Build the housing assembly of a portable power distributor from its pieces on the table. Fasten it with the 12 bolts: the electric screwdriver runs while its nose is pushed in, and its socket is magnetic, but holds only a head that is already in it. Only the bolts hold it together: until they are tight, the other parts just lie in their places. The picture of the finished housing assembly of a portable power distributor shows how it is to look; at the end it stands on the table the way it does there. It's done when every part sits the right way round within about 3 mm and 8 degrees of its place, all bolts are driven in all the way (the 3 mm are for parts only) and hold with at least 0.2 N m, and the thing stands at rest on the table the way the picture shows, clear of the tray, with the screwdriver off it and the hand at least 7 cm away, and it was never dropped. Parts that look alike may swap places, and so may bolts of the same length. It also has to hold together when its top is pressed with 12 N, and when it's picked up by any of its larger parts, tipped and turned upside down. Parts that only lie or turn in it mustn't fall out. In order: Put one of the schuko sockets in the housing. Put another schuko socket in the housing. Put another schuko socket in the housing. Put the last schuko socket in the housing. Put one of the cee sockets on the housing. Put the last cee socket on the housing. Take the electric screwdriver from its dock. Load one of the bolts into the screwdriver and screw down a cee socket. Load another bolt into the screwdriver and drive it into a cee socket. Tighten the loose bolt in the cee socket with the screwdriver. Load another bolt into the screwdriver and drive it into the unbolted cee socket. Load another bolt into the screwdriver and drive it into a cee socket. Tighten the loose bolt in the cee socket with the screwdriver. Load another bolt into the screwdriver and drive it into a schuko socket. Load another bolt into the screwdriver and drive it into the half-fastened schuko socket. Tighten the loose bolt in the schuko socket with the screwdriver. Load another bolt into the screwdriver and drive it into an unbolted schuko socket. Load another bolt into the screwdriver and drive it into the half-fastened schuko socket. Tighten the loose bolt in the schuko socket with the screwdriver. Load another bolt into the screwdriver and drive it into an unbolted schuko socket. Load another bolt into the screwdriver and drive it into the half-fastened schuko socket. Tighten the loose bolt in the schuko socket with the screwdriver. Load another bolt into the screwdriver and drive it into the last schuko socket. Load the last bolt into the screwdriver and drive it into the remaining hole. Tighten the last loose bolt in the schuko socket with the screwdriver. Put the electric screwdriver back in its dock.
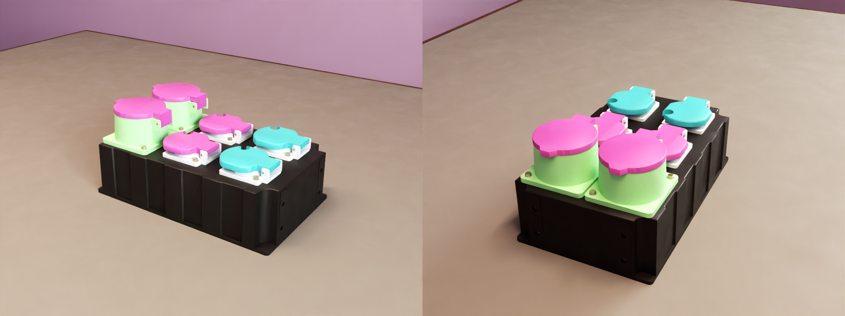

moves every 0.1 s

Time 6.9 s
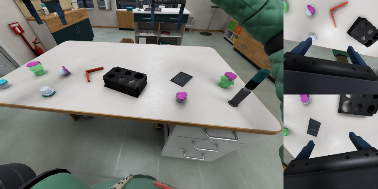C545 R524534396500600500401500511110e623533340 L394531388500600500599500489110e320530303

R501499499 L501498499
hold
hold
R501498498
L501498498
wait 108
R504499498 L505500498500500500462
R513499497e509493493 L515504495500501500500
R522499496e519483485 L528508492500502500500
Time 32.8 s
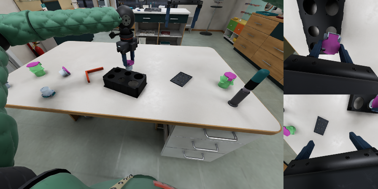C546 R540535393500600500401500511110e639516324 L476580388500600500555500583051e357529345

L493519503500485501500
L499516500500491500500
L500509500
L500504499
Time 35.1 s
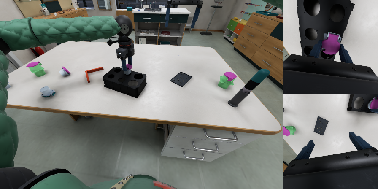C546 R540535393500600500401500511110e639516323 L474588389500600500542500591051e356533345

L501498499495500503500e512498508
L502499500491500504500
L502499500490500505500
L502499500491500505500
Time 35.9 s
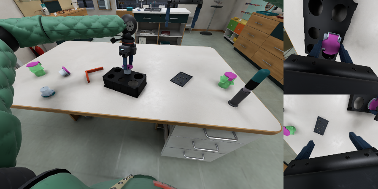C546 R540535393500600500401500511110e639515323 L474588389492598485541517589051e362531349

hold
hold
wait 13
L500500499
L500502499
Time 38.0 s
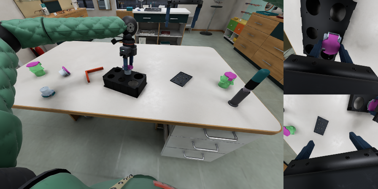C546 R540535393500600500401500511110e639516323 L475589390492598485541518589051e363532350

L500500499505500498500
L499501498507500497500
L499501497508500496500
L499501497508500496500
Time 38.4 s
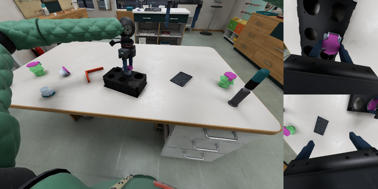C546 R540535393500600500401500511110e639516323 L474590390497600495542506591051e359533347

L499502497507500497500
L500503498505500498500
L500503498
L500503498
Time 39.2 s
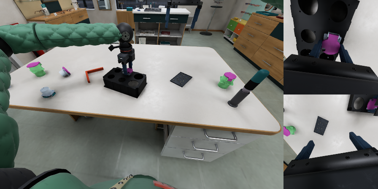C546 R540536393500600500401500511110e639516323 L474595390499600501542500591051e356535345

L500503499
L500504499
L500504498
L500503498
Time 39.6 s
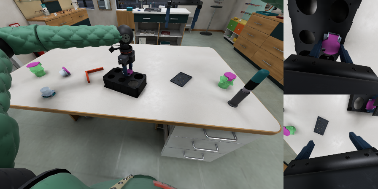C546 R540535393500600500401500511110e639516323 L474597389499600501542500591051e356536346

L500503498
L500502499
L500498499
hold
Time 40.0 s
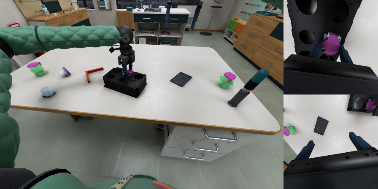C546 R540536393500600500401500511110e639516324 L474598390499600501542500591051e356537346

hold
hold
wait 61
L500499499500500500514
L500499499500500500511
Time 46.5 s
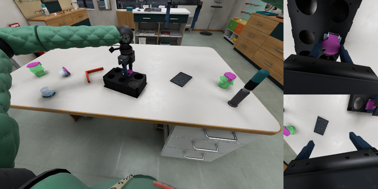C546 R540535393500600500401500511110e639516323 L474598389499600501542500591051e356537346

hold
hold
L500493499
L499482498
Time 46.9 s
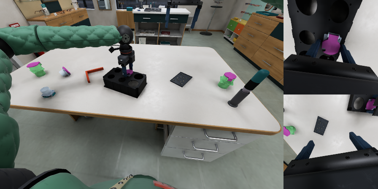C546 R540536393500600500401500511110e639516323 L474597389499600500542500591062e356536345

L493475498500499500510
L483474498
L471480497
L460488496500499500500e473501478
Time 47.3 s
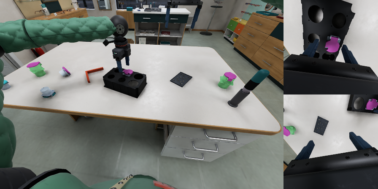C546 R540535393500600500401500511110e639516323 L467587389499600501541500591072e350534341

L453496495
L450498495500499500500
L450500494
L450499495500498501500e471507469
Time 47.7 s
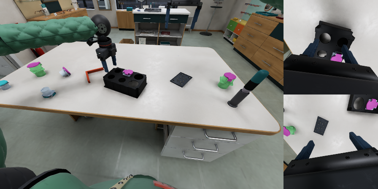C545 R540536393500600500401501511110e639516324 L446587387500600501540500592072e335537327

L449499496
L449499495
L450501494500499500500
L450500495
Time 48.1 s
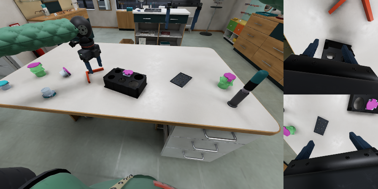C545 R540536394500600500401500511110e640516324 L424588386500600501538500593072e322541310

L450500496500499500500
L449500496500499501500e482507468
L448500495500498501500
L449499495
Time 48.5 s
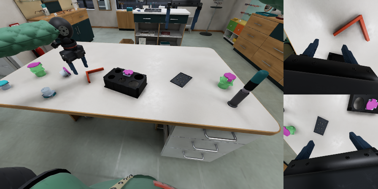C545 R541536394500600500401500511110e640517324 L405589384500600501537500593072e313545294

L449500495
L450500495500499500500
L449500495
L450499496500499501500
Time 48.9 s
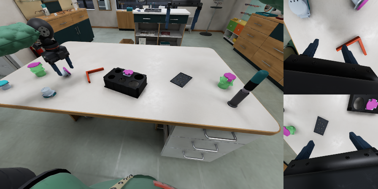C545 R541536394500600500401500511110e640517324 L380590383500600501535499594072e307549279

L450499496500498501500
L450499495
L450499495500499500500
L450499495500499500500
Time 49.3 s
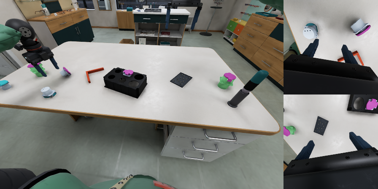C545 R541536394500600500401500511110e640517324 L361590381500600500533500594072e304551268

L448499495
L449499495500499501500
L450499496500498501500e498506489
L451499495
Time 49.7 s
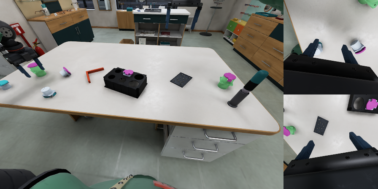C545 R541536394500600500401500511110e640517324 L336590380500600500532500595072e303553259

L449499495
L448499495500499500500
L449500495500498501500
L449500496e500504498
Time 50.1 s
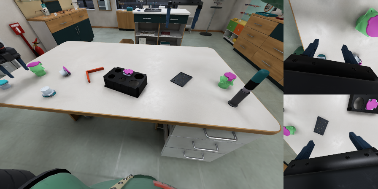C545 R541535394500600500401500511110e640516324 L314590378500600500530500595072e302553253

L450499496500499501500
L449498495500499500500
L450499495
L450501495501499501500
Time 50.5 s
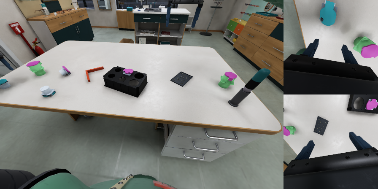C545 R541534394500600500401501511110e640516324 L292590376500600500529500596072e302553251

L455504496501498501500
L465509497
L478514498500499501500
L489517498
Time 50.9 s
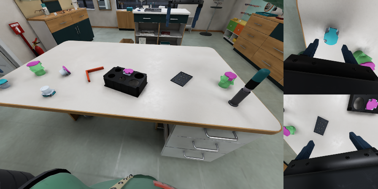C545 R541534394500600500401501511110e640516324 L276594375500600500527500596072e302553252

L497516499
L500511499
L501506499
hold
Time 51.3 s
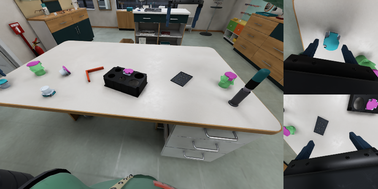C545 R541534394500600500401500511110e640516324 L275600375499600500527500596072e302553251

hold
hold
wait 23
L502500499
L503504500
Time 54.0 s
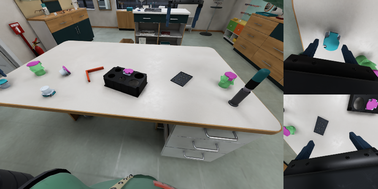C545 R541534394500600500401500511110e640516324 L275600375499600500527500596072e302553251

L503507500
L503508500
L502507499
L501506499
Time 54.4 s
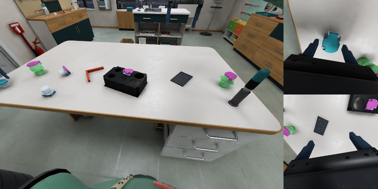C545 R541534394500600500401500511110e640516324 L276605375499600500527500596072e302553251

L501504499
L501501499
hold
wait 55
L501498499500501500460
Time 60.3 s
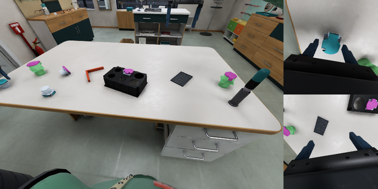C545 R541534394500600500401500511110e640516324 L276606375499600500527500596072e302553251

L501498499500501500460
L501497499500500500460
L501497499500500500490
L501495499500500500490
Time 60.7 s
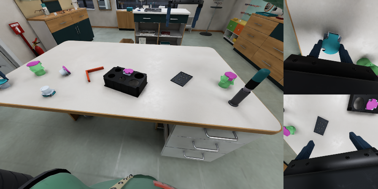C545 R541534394500600500401501511110e640516324 L276606375500600500527500596051e302553251

L502485499500499500490
L506475499
L515470500
L525472500
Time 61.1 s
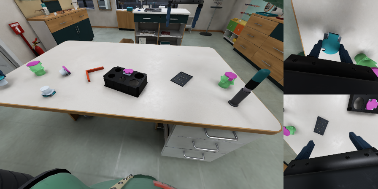C545 R541534394500600500401501511110e640516324 L279598375500600500526500596051e302553251

L537478501500501500500
L545486500500502500500
L550490501
L551491501500501500500
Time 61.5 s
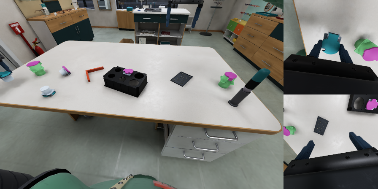C545 R541534394500600500401500511110e640516324 L296592376499600500528500596051e302553250

L553491501
L552492501500501499500
L553492501500502499500
L553492501
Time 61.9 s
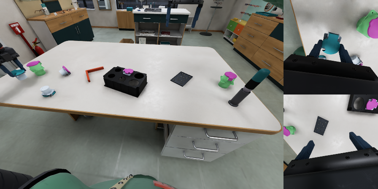C545 R541534394500600500401500511110e640516324 L319589377499600500530500595051e302552253

L551491501500501500500
L553491501500502500500
L553491501
L552491501500501499500
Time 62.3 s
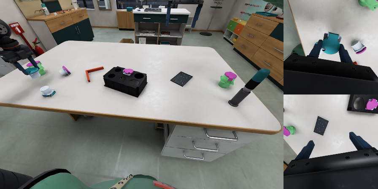C545 R541534394500600500401501511110e640516324 L340586378499600500532500595051e303552259

L551491501500501499500
L552491501
L551491501500502500500e507497530
L551491501
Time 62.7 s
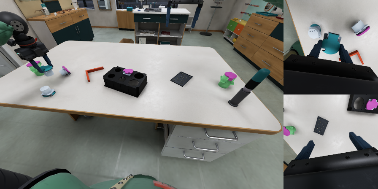C545 R541534394500600500401501511110e640515324 L359584378499600500533500594051e304552269

L551491501
L552492500500501499500e510497535
Re495504504 L551491500500502499500
L552490500e513494537
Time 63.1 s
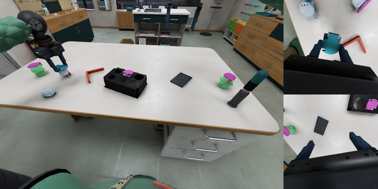C545 R541536394500600500401500511110e640516324 L384582379499600500535500593051e308552282

Re495506504 L550492501500501500500
L551489502500502500500e517489539
L551494501
L552488502
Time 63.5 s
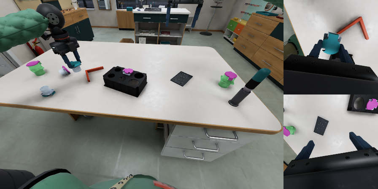C545 R541534394500600500401501511110e639515324 L405577380499600500537500593051e314547297

L551492500500501500500
L551492500501502500500e524493541
Re496503504 L553492501
L551492501500501499500e529493540
